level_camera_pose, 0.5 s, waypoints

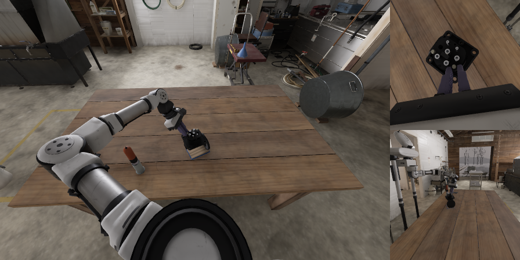R -51 547 473, 48 87 -14, -27 -1 -96, 12. Base. Camera 1472, 0 75 67, 100 0 0
R487637368548587486473499404012 B500500500

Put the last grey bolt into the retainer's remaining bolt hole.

R482627369547587486472500404012
